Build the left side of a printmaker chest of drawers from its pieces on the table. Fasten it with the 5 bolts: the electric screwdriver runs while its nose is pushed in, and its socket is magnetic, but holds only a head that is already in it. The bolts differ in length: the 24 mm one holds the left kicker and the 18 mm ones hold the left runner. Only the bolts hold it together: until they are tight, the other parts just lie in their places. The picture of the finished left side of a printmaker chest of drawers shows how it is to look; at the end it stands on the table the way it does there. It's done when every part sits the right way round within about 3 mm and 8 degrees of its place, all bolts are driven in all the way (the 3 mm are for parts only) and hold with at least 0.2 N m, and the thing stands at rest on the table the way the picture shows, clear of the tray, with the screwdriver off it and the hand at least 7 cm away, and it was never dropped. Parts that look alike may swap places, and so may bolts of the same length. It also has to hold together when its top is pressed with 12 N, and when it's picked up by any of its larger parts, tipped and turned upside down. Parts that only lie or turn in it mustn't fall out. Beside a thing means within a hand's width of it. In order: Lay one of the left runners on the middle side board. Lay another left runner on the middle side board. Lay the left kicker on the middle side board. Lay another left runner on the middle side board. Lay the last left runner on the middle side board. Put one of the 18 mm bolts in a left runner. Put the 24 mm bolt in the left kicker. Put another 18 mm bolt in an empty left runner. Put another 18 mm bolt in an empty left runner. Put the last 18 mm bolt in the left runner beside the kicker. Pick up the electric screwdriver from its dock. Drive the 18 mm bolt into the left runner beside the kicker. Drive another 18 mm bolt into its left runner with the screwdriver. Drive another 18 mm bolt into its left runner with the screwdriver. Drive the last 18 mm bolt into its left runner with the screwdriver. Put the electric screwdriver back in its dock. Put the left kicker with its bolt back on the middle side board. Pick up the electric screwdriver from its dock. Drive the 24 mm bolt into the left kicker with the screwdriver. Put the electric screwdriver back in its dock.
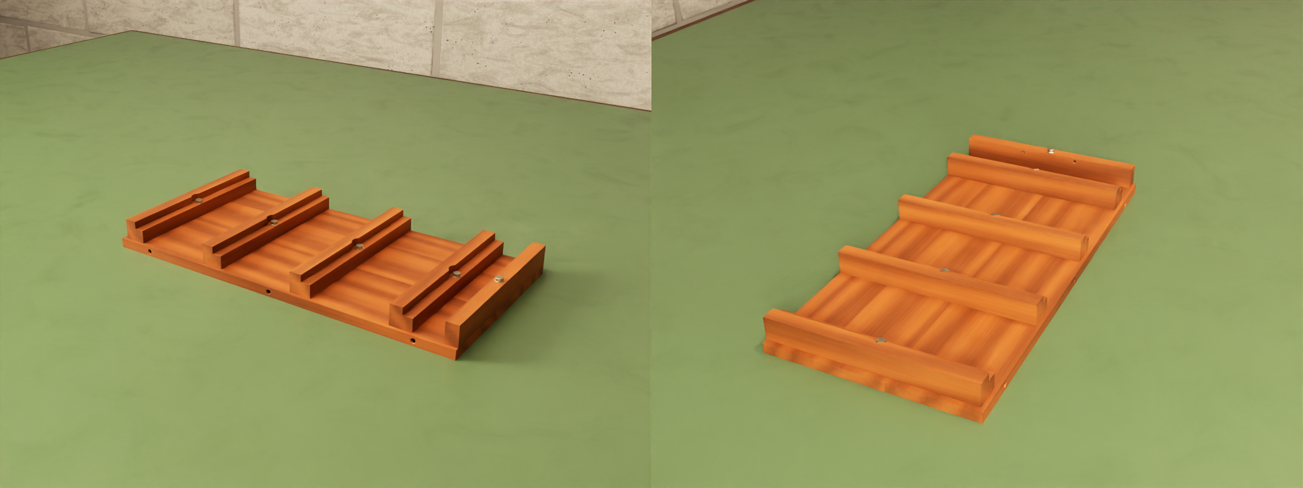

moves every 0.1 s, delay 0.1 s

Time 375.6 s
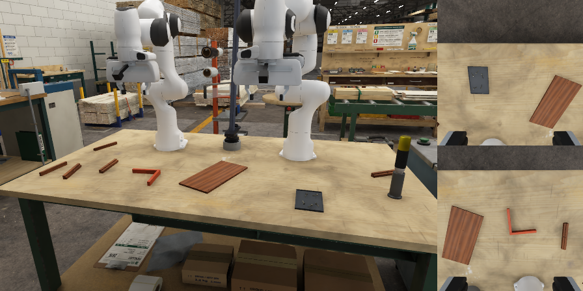C518 R423536525500600500403500526080e427466644 L537534475500600500403500525080e589471583

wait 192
R500500500500500500460 L500500500500500500460
R498502500 L502501502500499500500
R494505501501500500500 L506502504500498500500
R485511504502499500500 L514505512500496500500
R475518507504498500500 L522509521500493500500
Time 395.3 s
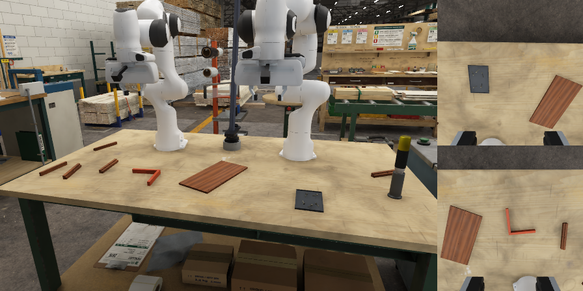C518 R421537525500600501403500525041e427467644 L539535476500600500403500523055e590470584

R467525509505497500500 L530512529500489500500
R463530510506497500500 L535513534500488500500
R460530511506497500500 L536514536500487500500
R460530512506497500500 L535515535500487500500
R461531512506497500500 L535516534500487500500
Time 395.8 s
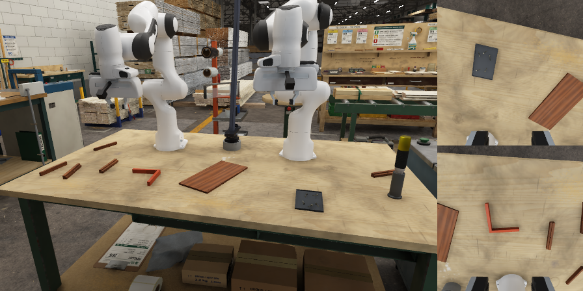C518 R401553531500599511402498519040e424467638 L558543494500600500400500500040e599466605

R462532511506497500500 L536517535501487500500
R462533510505497500500 L536517536501486500500
R461534510505497500500 L537518537500485499500
R460533511506497500500 L537519535500484499500
R460531511506497500500 L539523531501483500500
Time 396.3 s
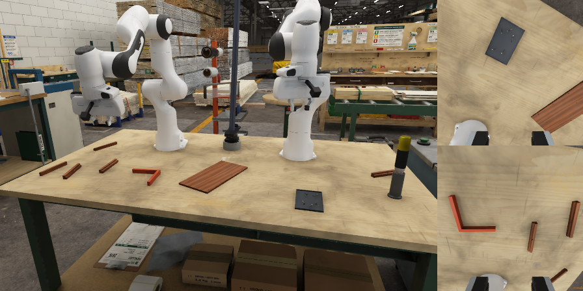C518 R382568537500598521401497513040e419470631 L575551511500600499403500476040e604467621

R460531511506497500500 L541526525501481500500
R460534512506497500500 L542528519500478500500
R460535513506497499500 L544528512500477499500
R461534514505497499500 L546527506501478499500
R460532513505497500500 L547526504501478499500
